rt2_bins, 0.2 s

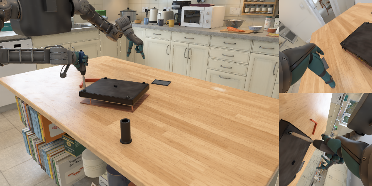R 480 -14 211, 31 89 -33, -95 32 -3, 0, tips 65 96 78, 21 32 75, 5 29 62, -11 30 63. L 471 329 189, 0 0 -100, -98 -18 0, 72, tips 15 13 123, 15 -106 124, 6 -44 75, -10 -40 66. Base. Camera 1432 -708 521, -62 69 -38, 75 67 -1

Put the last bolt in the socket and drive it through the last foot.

0 127 128 127 128 128 128 255 128 128 128 128 128 128 128 128 128 128 128 128 128 128 128 128 128 128 64 128 128 128 128 128 128 128 128 128 128 128 128 128 128 128
